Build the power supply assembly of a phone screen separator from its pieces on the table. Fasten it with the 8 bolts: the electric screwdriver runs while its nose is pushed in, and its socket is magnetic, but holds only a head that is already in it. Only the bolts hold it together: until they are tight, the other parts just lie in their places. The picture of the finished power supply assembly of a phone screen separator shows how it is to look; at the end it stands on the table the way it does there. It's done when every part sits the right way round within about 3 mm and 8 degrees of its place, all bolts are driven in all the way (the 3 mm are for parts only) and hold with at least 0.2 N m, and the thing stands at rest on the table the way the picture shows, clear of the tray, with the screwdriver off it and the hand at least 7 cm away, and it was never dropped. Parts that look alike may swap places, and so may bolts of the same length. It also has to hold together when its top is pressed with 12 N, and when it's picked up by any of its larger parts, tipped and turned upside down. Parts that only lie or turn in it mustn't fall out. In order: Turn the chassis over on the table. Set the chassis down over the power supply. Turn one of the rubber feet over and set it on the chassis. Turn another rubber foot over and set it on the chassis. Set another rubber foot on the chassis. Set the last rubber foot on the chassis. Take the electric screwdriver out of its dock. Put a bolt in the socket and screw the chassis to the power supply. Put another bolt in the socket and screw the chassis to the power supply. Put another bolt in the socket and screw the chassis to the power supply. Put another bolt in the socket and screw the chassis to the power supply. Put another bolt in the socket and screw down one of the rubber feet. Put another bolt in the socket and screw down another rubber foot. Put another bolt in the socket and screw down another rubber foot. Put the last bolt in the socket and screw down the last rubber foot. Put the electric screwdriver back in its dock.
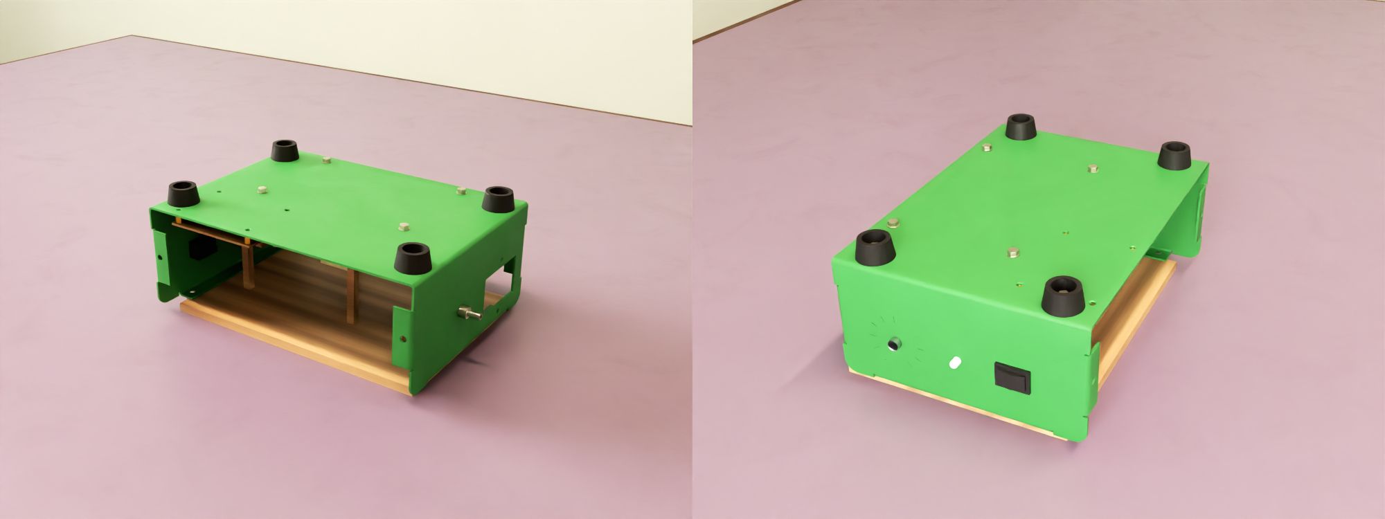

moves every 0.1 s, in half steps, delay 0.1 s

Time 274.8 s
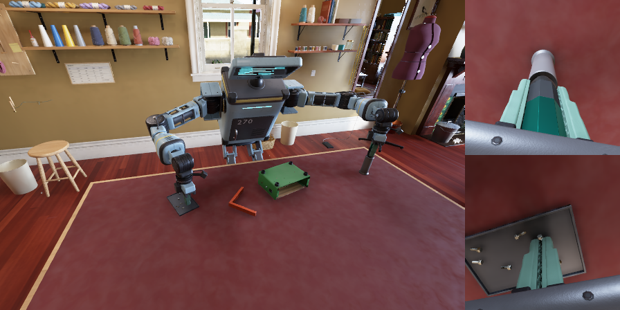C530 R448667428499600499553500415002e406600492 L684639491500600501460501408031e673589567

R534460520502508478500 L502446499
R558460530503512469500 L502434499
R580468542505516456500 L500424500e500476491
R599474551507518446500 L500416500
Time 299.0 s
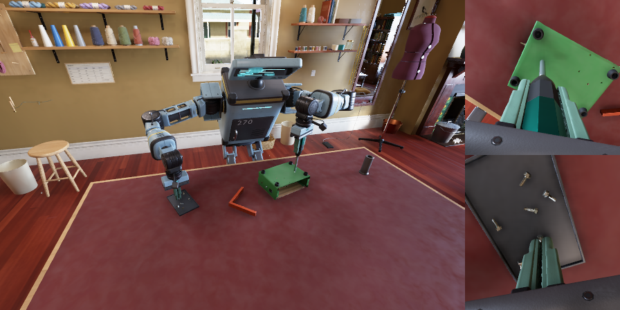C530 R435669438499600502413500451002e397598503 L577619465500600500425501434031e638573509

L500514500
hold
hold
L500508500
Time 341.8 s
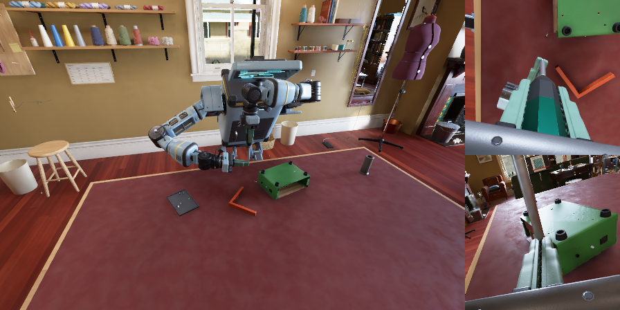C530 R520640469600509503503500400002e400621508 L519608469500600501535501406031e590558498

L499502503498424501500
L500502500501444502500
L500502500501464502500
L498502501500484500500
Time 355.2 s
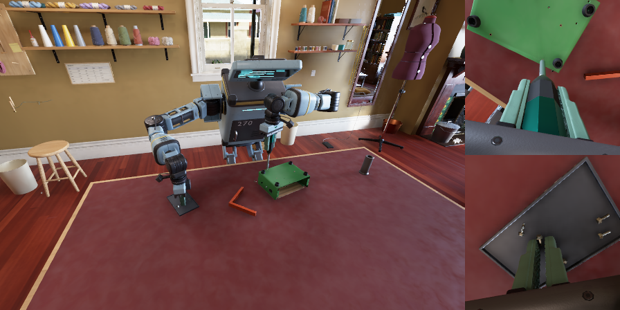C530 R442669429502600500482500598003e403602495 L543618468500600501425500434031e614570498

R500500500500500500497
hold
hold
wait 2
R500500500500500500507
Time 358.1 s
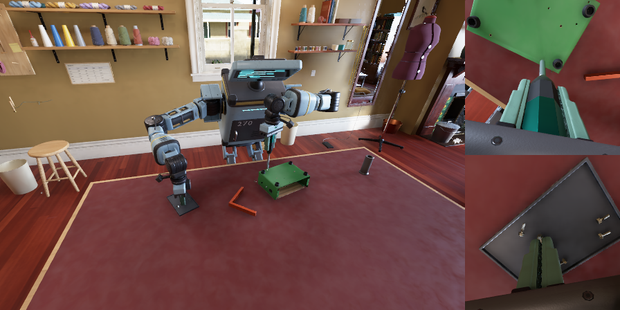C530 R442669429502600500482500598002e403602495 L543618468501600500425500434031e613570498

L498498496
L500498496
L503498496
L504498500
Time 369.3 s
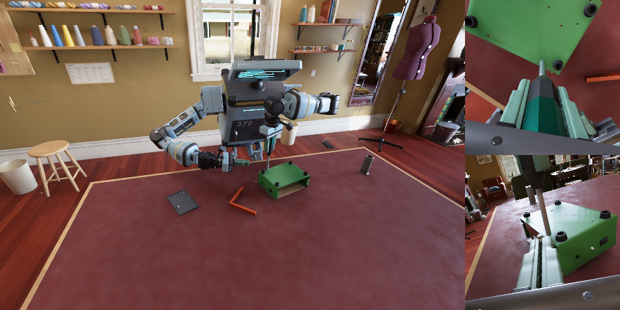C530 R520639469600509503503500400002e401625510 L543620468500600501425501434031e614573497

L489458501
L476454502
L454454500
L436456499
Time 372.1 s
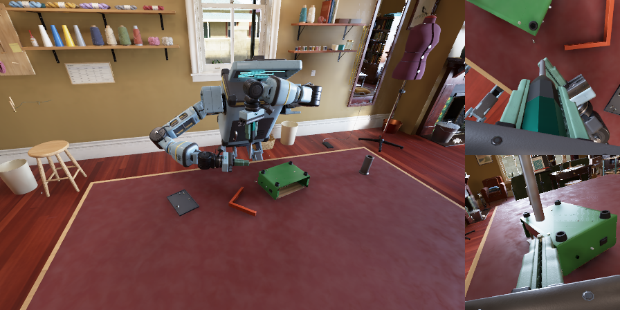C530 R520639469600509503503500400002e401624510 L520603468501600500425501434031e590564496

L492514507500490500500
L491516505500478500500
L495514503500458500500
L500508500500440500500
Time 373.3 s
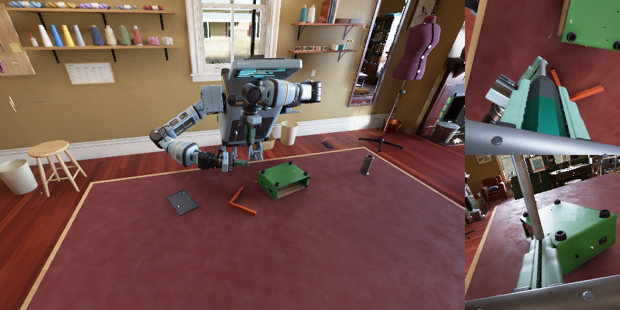C530 R520639469600509503503500400002e401624510 L519608469500600500555500417031e590559497

L499500498500442500500
L500500500498462501500
L500500500498482501500
hold
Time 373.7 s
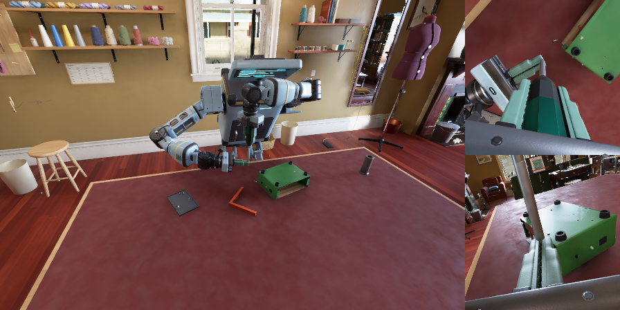C530 R520639469600509503503500400002e401624510 L519608469500600501578500437031e590558498

hold
hold
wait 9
R500500500500500500515
R500500500500500500510
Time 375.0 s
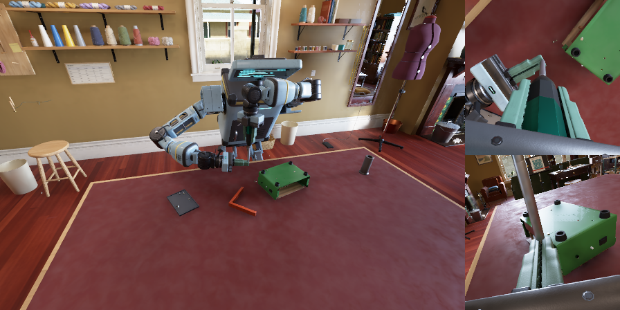C530 R520639469600509502502500400002e401624510 L519608469500600501578500437031e590558498

hold
hold
R500500500
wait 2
R498500501 L500496500
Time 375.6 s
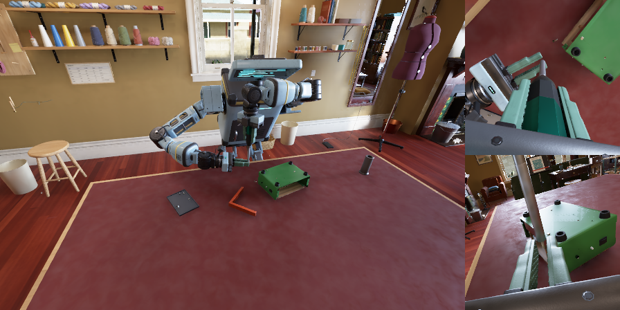C530 R520639469600509502502500400012e401624510 L519608469500600500578500437031e590558498

R491500500 L501494502
R477500499499498503500 L501492502
R462506493496498509500 L502488499
R444514481488500520500 L505484497500504500500
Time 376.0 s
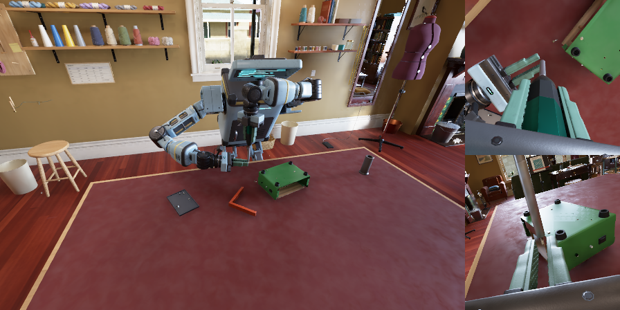C530 R517639469599510503503500400012e400623511 L519607469500600500578500437031e590558498

R427522472483496532508 L509484495500514500500
R416528464478492547500 L518490490500526500500
R410534456475490557500 L528496485500540500500e519502501
R408538450474486565500 L538502481500554500500
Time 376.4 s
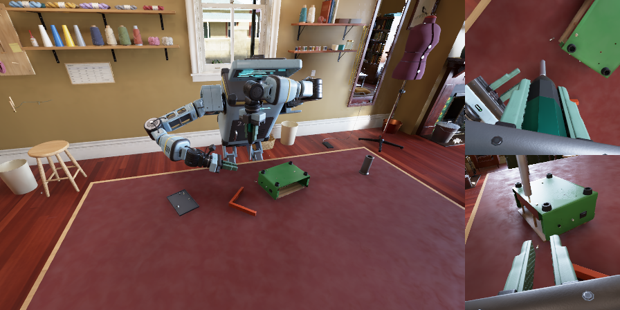C530 R499644462592539503509486401020e393607512 L522605467500600500568500427031e593557498

R408538448475484566500 L543506479500564500500
R407534446475482566500 L547510474500568500500
R404534446478478567500 L548514471500568500500
R400532448482474567500 L546510472500568500500
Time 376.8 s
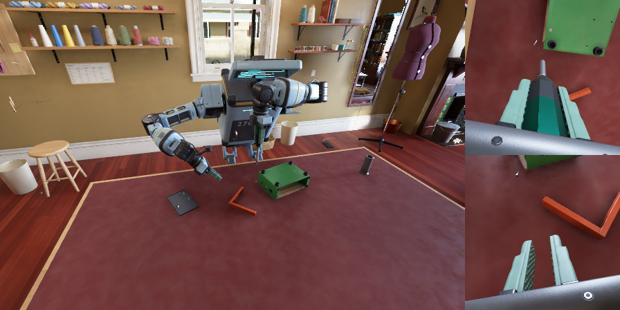C530 R479652450562578502531477408020e395605507 L531607462500600500526500403031e600562497

R400532450486472565500e524502461 L546508472500570500500
R403532453488474561500 L546508475500570500500
R415530458492476557500 L547510477500568500500
R438528470496480543500 L547510474499568498500
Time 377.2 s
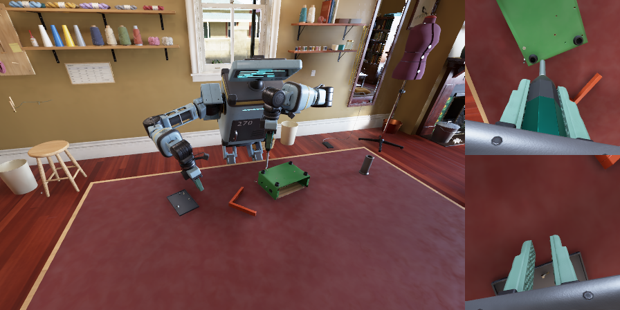C530 R459658440524597500554487417020e399605502 L540609456500600501479501402031e605565497

R459524479498486529500 L544510476500566500500
R481518490500492516500 L538512481500556500500
R494512497 L529516486500544500500
L520518491500530500500
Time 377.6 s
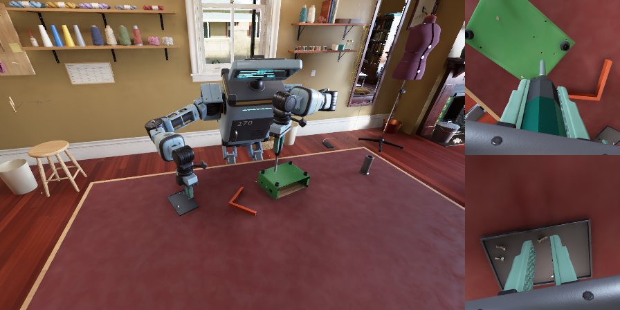C530 R449664435500600500564500423020e403608497 L551612451500600501433501425031e612570497

L511518496500518500500
L504514500
L500508500
hold
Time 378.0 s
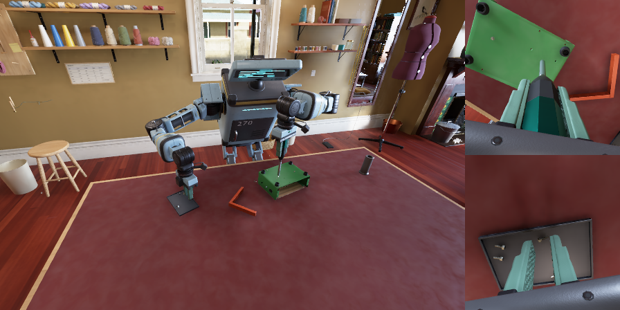C530 R448664435500600500564500423020e403608497 L553616450500600501425501434031e613573497

hold
hold
hold
hold
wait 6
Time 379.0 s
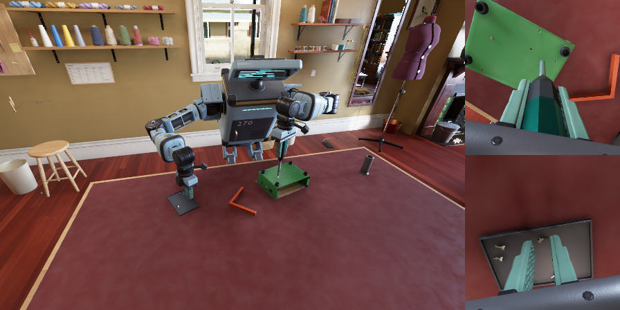C530 R449664435500600500564500423020e403608497 L553616450500600501425501433031e613573497

hold
hold
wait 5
R500502500
R500504500498498501500 L499500503
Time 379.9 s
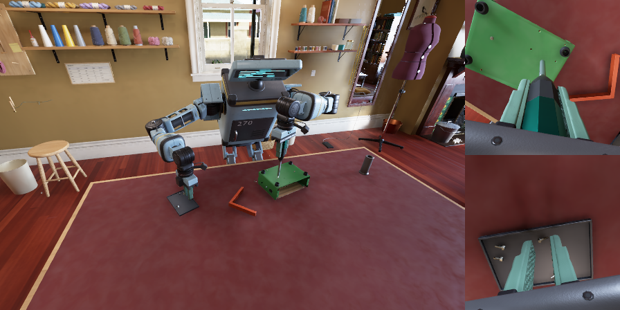C530 R449664435500600500564500423020e403608497 L553616450500600501425501433031e613573497

R502510499500494500500 L496502505
R502514499500492500500 L494502506
R500516500500492500500 L494504506
R500514500500494500500
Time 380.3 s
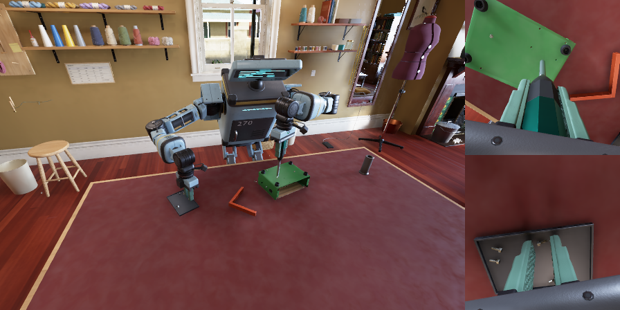C530 R449667435500600500568500427020e403609497 L552617451500600500425501433031e613573497

R499512498500496500500 L498502501
R499510498 L500502500
R500508500 L500502500
hold
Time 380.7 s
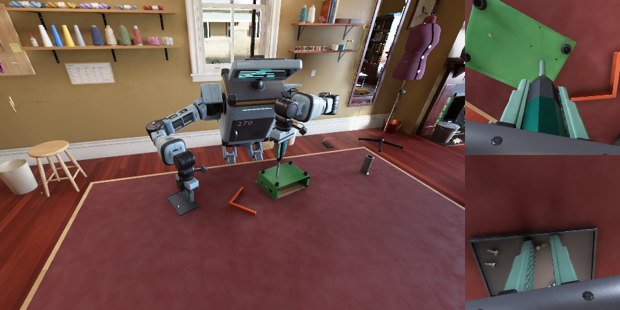C530 R449669435500600500569500428020e403609497 L552618451500600501425501433031e613573497

R499502503500500500497 L501500502
hold
R500502500500500500497
hold
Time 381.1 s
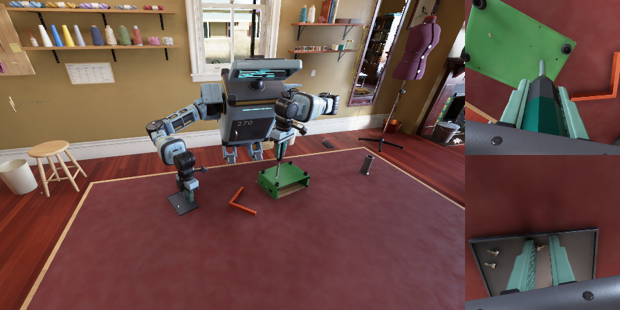C530 R448669435500600500569500428014e403609497 L552618451500600500425500433031e613574497

R500502500500500500497
hold
hold
hold
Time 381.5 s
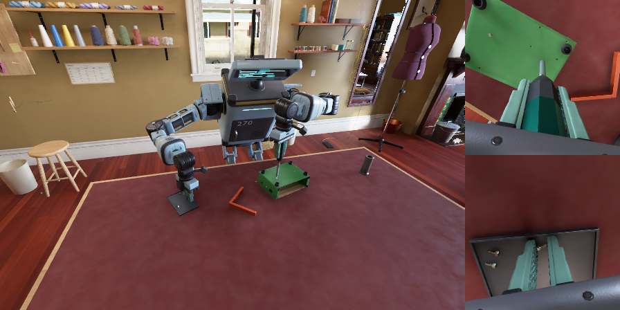C530 R448669435500600500570500428014e403609497 L552618451500600500425500433031e613574497

hold
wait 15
L500500500
hold
L500502500
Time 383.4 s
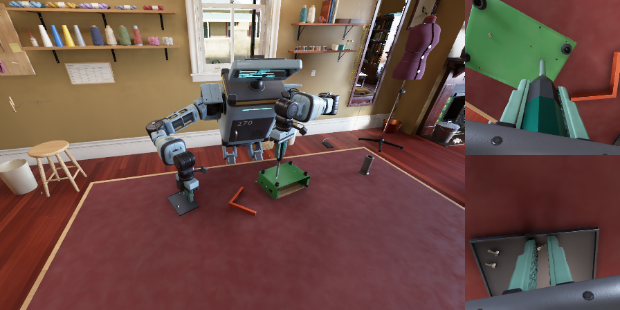C530 R448669435500600500570500428014e403609497 L552618451500600500425500433031e613574497

L500502500
L500504500
hold
L499502498
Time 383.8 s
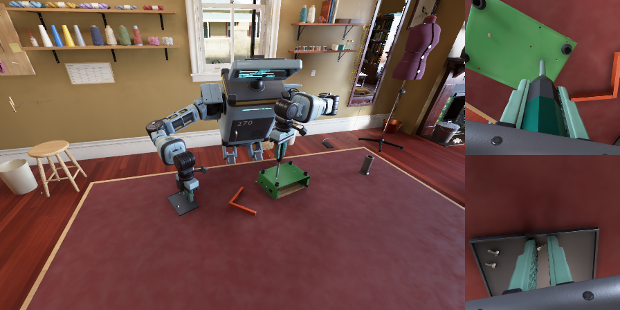C530 R448669435500600500570500428014e403609497 L552619451500600500425500433031e613574497

L499502498
L500504500
R500500500 L500498500
hold
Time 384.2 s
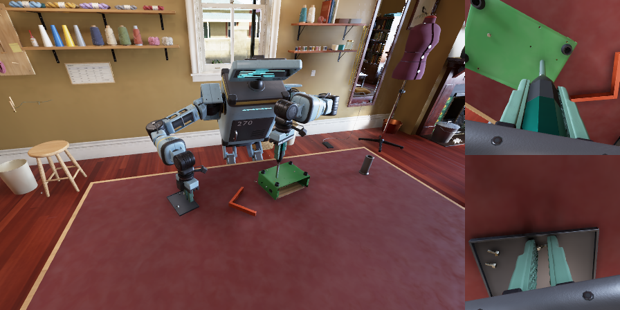C530 R448669435500600500570500428014e403609497 L552619451500600501425501433031e613574497

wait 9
L500502500
L500506500
L500512500
L500514500
hold
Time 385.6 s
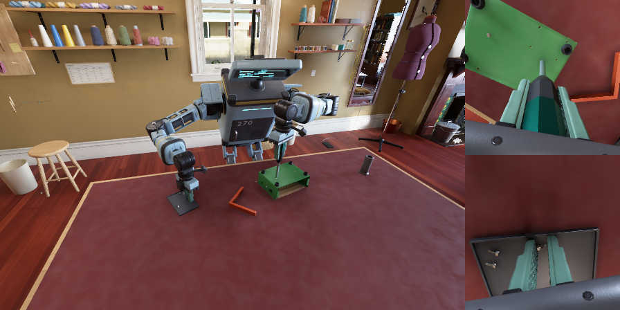C530 R448669435500600500569500428014e403609497 L552620451500600500425501433031e613575497

hold
hold
hold
hold
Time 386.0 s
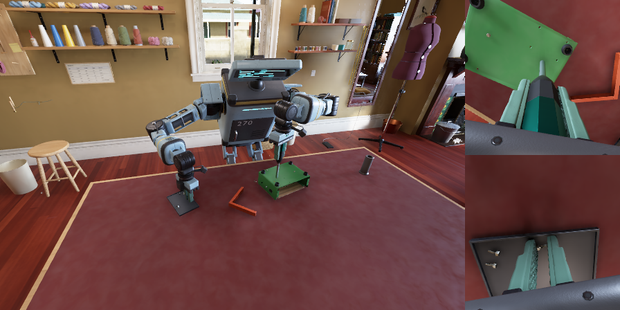C530 R448669435500600500569500428014e403609497 L552620451500600500425501433031e613575497

Le501514497
R500498500 L500510500
R499492498500502500500
R498486496500510500500
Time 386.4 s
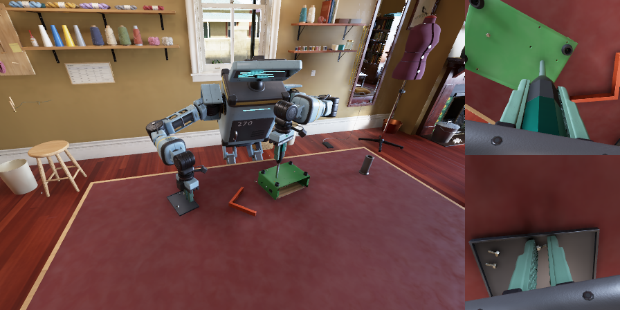C530 R448669435500600500569500428014e403610497 L552620451500600500425501433031e613576496

R498486496500524500500
R497488495500540500500
R494494494500554500500
R493500495500558500500
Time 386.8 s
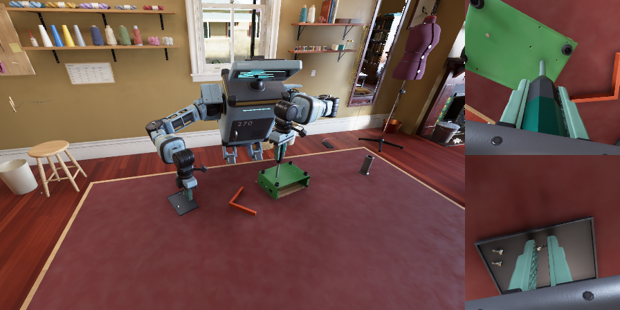C530 R448666434500600500551500414014e403609497 L552620451500600500426500433031e613576496

R494504494500548500500
R497508495500532500500 L500510500
R499514498500516500500
R500514500500506500500
